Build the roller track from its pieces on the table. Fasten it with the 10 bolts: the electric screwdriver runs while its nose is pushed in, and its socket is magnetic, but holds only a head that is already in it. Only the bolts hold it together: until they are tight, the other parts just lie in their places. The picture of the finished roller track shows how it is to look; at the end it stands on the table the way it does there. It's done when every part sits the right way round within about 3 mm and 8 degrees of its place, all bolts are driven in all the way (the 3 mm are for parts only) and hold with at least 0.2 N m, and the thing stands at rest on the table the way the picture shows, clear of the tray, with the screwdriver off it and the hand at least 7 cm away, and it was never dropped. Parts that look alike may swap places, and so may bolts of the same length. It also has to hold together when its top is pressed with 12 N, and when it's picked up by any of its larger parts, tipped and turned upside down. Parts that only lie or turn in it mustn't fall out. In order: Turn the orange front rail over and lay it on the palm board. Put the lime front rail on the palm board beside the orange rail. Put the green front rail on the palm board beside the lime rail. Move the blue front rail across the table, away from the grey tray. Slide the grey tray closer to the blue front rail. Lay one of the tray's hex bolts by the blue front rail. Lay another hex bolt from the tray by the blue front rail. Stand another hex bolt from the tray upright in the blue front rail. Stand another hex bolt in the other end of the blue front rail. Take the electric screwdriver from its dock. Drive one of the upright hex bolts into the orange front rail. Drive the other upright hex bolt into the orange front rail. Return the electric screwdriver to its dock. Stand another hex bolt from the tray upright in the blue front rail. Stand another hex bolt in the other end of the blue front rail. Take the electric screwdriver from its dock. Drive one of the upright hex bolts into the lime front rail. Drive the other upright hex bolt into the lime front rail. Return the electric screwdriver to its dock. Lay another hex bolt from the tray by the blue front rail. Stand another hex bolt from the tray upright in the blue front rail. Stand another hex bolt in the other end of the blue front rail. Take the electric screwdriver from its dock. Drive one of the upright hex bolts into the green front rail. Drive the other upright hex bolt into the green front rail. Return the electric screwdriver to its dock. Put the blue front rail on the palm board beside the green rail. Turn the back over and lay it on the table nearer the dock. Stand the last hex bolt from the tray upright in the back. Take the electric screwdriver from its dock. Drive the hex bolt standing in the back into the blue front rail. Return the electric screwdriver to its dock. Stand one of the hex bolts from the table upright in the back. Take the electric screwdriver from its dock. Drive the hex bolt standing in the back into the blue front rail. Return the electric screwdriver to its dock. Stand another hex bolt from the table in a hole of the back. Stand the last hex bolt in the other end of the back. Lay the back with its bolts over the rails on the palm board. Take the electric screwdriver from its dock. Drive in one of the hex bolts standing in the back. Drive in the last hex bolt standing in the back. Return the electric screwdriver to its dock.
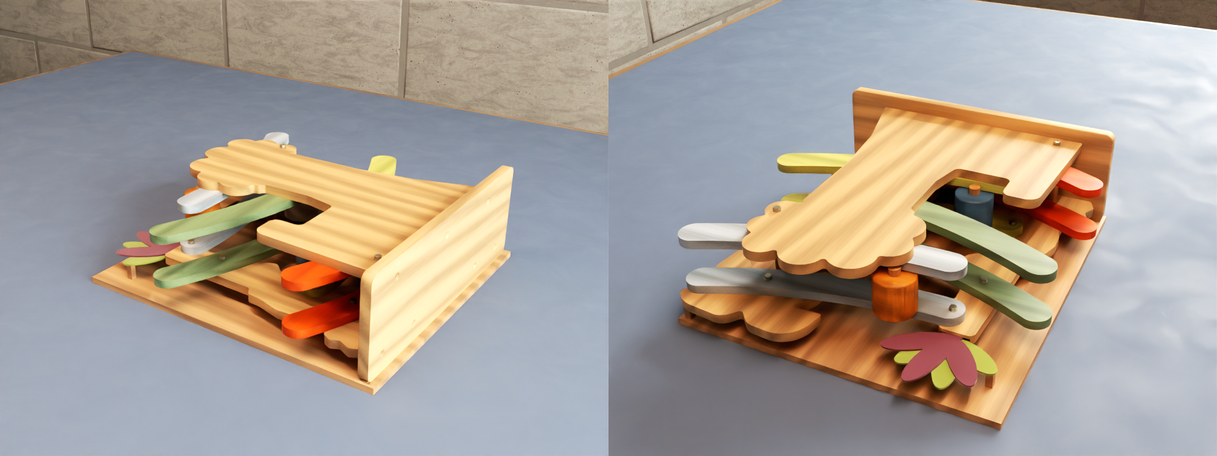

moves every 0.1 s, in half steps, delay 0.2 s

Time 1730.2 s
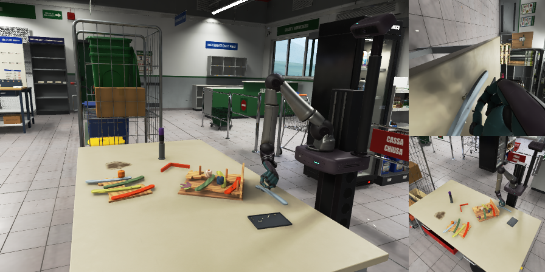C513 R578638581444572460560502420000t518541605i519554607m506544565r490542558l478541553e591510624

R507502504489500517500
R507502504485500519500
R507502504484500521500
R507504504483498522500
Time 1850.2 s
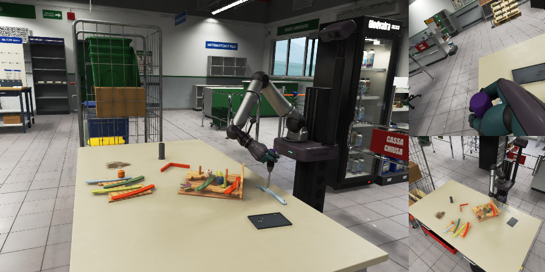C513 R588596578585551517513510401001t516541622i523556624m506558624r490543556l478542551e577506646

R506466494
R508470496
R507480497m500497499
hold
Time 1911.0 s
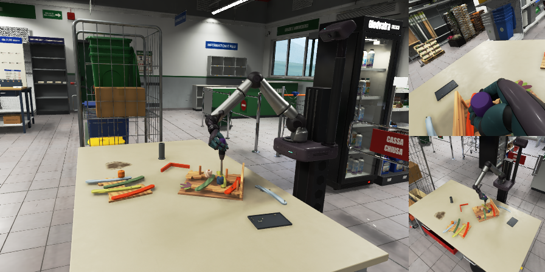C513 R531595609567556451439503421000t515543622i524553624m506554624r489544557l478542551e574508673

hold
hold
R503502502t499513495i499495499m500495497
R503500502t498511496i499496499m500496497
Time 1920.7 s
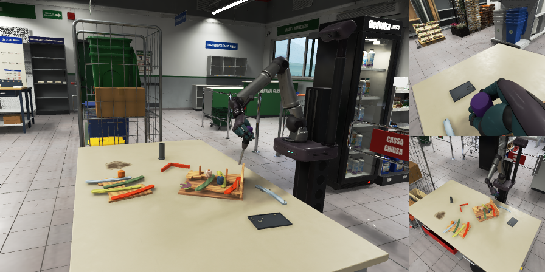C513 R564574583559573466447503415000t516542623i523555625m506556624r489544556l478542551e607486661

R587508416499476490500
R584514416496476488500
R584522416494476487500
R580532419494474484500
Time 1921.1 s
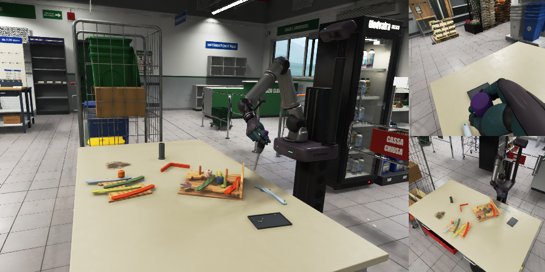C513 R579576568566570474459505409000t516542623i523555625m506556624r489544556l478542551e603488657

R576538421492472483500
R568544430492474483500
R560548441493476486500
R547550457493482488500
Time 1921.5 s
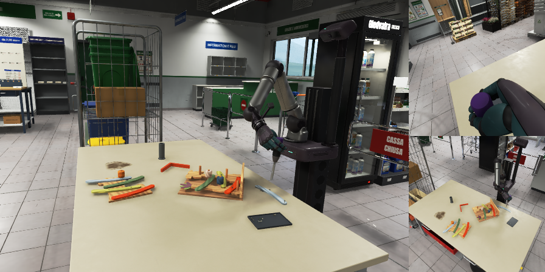C513 R591580555575564482473505404000t516542623i523555625m506556624r489544556l478542551e594493650

R535548473496486492500
R522540485497492493500
R512532493e481524478
R504522501
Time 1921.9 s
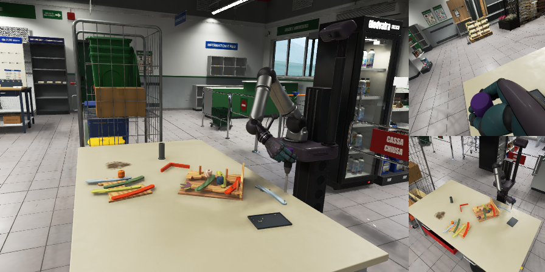C513 R601590546582556490486503401000t516542623i523555625m506556624r489544556l478542551e581505641

R501514503
R501506503
hold
hold
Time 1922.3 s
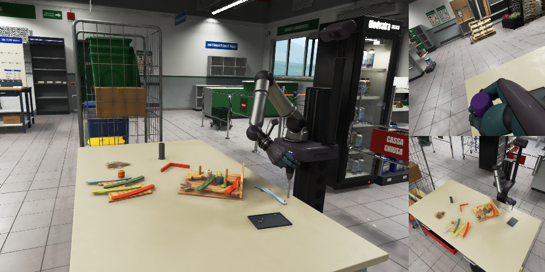C513 R602594545583555491487503401000t516542623i523555625m506556624r489544556l478542551e580507639

R501498503499500502500
hold
hold
Rm500498499
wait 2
R501496503
hold
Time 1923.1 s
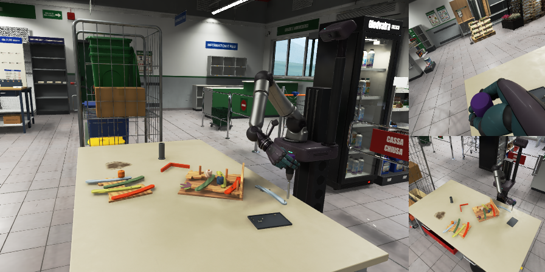C513 R602595545583556491487503401000t517542623i523555625m507556624r489544556l478542551e579507639

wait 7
Rt501508497
hold
R499500509501500503500
R495506518502502504500i499496498
R493510522m499498499
R495510516t500507498
R497508508502500501500i500497499
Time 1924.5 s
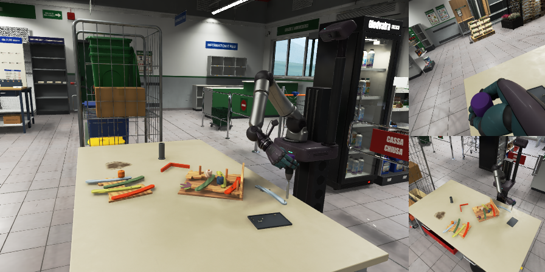C513 R601596547582557491486503401000t517543622i523555624m506556624r489544556l478542551e580506640

R501506503
hold
R501500503
hold
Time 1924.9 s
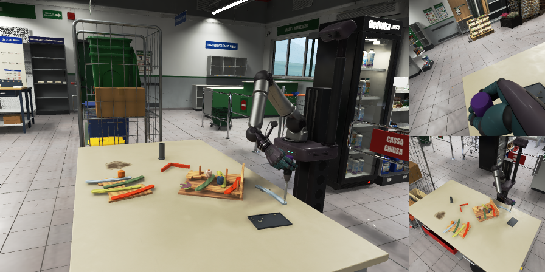C513 R601597548582557491486504401000t517542623i524554624m506556624r489544556l478542551e579507639

Ri499498500
hold
Rt499508497
Ri499496499m500498499
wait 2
R501498503497500501500
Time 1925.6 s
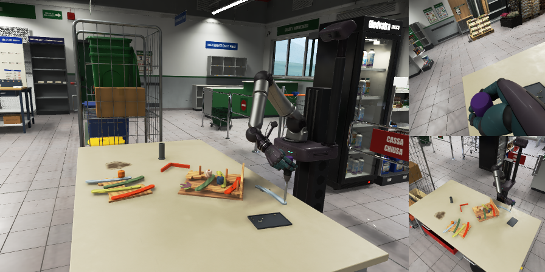C513 R601598548582557491486504401000t517542623i523555625m506557624r489544556l478542551e579507639

R499500504496500499500
R499502504
R499504504
R501504503
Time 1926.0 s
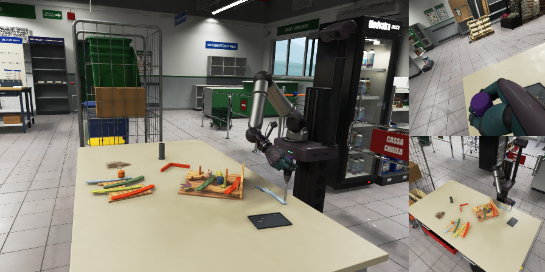C513 R601598548582557490486503401000t517542623i523555625m506556624r489544556l478542551e578508640

R496504499503500499500
R488504492505500496500
R484506487508498491500
R482508483510498488500
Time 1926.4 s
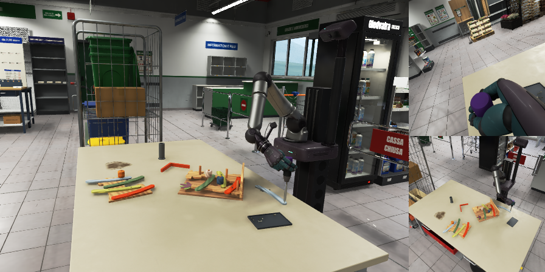C513 R600598548582556490486503401000t517542623i523555625m506557624r489544556l478542551e578508640

R485512486511498490500
Rt499507497
R498508499
R501506503501500498500
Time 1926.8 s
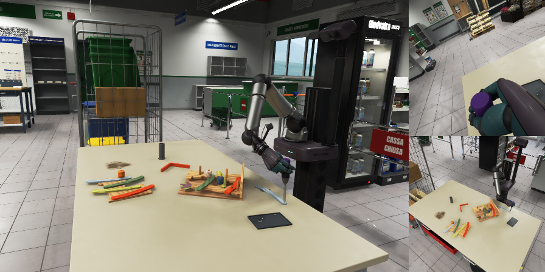C513 R597599545585552494488510401000t517542623i523555625m506556624r489544556l478542551e576511635

R502506504
hold
R502502504
R501496503
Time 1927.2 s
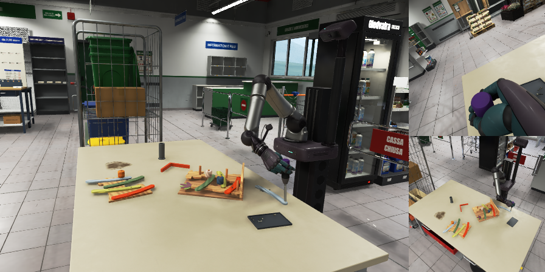C513 R597600545586552495488510401000t517543622i523555625m506556624r489544556l478542551e576512635

R501488503
R501482503
R500478500t498506498
R501472498
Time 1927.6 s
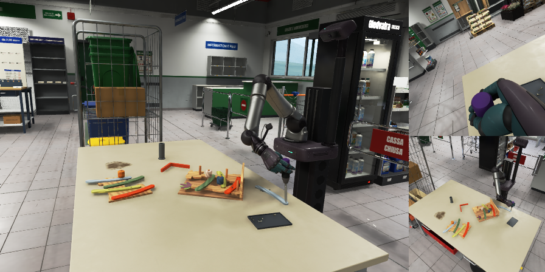C513 R597599545586551495488511401000t517542622i523555625m506557624r489544556l478542551e577511635

R499468497
R499466497t499507498
R499466497
R502468497
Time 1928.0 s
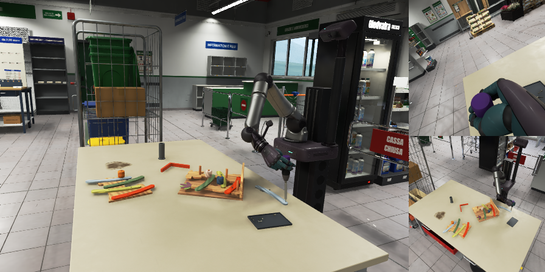C513 R597595544586551495488511401000t516542623i523555625m506557624r489544556l478542551e578509636

R502474497t499508497
hold
hold
hold
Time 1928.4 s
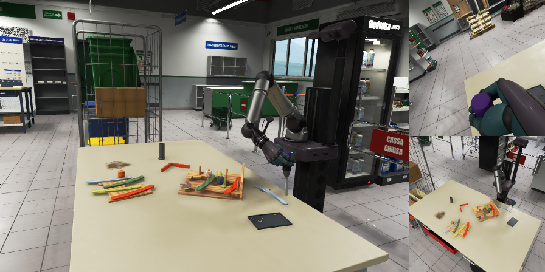C513 R597590543586551495488511401000t516542623i523555625m506557625r489544556l478542551e580507636

hold
hold
hold
hold
hold
R501496503
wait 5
Ri500498499
hold
hold
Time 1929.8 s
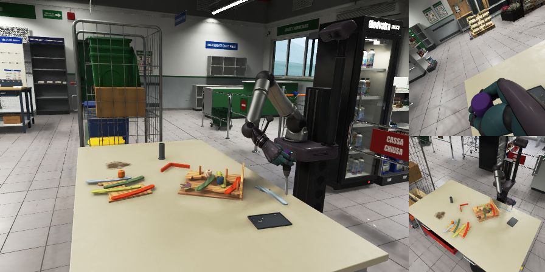C513 R597590543586551495488510401000t516542623i523555624m506557624r489544556l478542551e581507636

hold
hold
Rm500497498
hold
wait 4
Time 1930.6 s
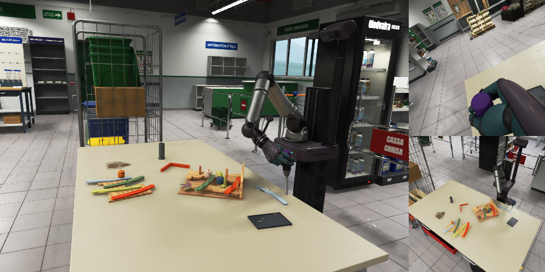C513 R597590543586551495488510401000t516542623i523555624m506557624r489544556l478542551e581507636

Rt500507498
hold
hold
hold
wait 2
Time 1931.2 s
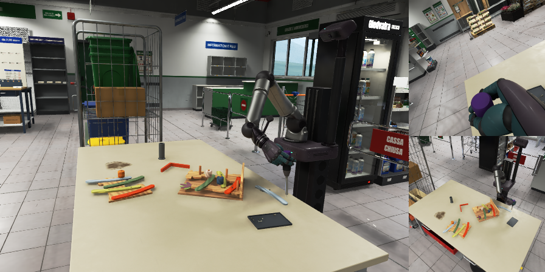C513 R597590543586551495488510401000t516542623i523555624m506557624r489544556l478542551e581507636

hold
hold
hold
hold
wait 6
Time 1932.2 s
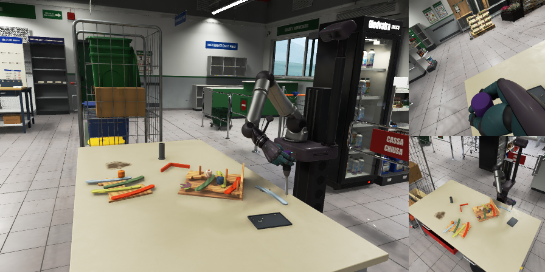C513 R597590543586551495488510401000t516542623i523555624m506557624r489544556l478542551e581507636

hold
hold
hold
Rt500508497
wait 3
Rt499507497
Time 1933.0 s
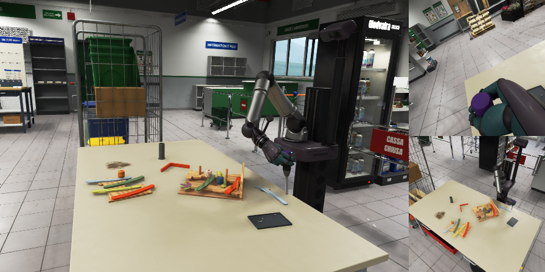C513 R597590543586551495488510401000t517542623i523555624m506557624r489544556l478542551e581507636

hold
hold
hold
hold
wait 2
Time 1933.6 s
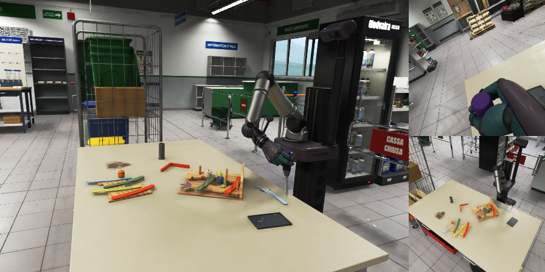C513 R597590543586551495488510401000t517542622i523555624m506557624r489544556l478542551e581507636

hold
hold
Rt499507498
hold
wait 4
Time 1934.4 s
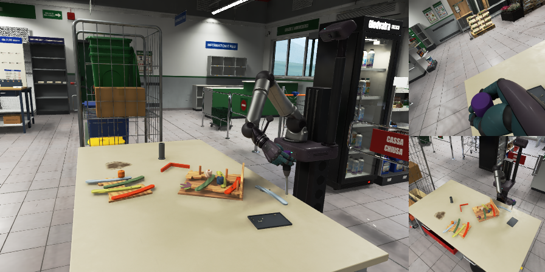C513 R597590543586551495488510401000t517542623i523555624m506557624r489544556l478542551e581507636

hold
hold
hold
Ri500499500
hold
hold
Ri500498499
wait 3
R498494503
